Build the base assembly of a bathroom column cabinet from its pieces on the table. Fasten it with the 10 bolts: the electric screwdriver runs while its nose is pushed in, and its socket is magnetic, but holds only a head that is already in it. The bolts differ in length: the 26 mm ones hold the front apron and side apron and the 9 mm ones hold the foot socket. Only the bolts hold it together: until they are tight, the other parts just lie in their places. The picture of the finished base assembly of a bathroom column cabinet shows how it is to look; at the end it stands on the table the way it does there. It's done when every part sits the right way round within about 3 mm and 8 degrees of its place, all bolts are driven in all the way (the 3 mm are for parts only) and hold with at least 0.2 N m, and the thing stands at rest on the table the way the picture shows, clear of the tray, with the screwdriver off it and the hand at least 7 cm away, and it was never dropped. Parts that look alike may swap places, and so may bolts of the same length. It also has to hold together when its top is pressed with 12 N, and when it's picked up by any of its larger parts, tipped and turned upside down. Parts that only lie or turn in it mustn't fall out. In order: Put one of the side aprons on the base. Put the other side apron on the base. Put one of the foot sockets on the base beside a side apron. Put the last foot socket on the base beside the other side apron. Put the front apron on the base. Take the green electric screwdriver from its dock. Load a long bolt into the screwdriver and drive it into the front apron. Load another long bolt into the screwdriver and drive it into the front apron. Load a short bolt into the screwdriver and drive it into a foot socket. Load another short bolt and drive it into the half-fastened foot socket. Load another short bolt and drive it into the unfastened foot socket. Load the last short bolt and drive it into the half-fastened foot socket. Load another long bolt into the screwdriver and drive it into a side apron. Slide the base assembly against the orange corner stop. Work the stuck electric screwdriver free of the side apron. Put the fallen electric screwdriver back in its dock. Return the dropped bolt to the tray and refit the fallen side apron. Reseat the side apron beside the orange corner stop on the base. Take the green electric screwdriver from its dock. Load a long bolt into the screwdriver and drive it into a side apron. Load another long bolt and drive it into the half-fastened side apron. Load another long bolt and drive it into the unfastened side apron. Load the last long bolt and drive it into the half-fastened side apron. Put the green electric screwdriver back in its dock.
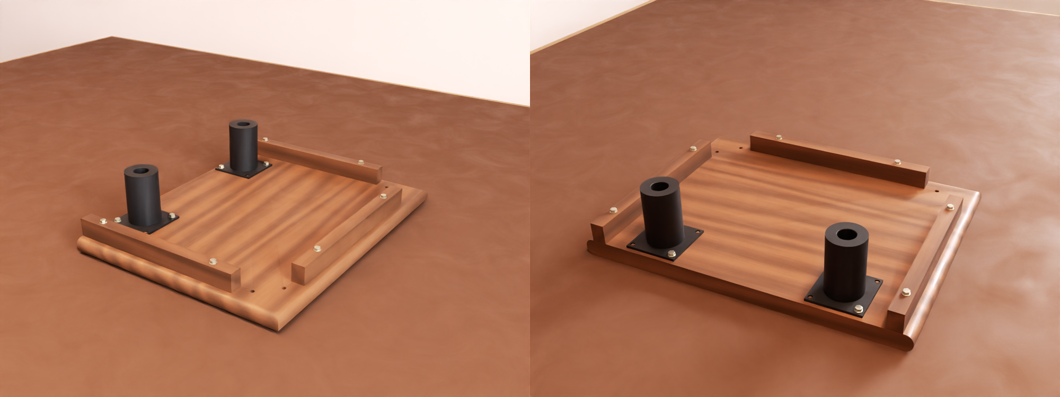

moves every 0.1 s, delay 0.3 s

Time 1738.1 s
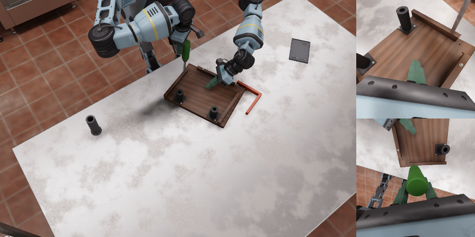C561 R507751473500600501468501405036e437707443 L537794453431569479495525597000e587739538

Re500496500
Le495504500
Re500499501
hold
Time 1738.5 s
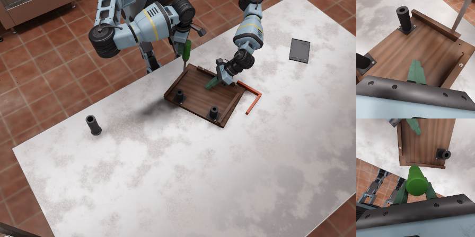C561 R507751472500600501475501403036e437707443 L537794453431569479495525597000e588739539

hold
hold
hold
hold
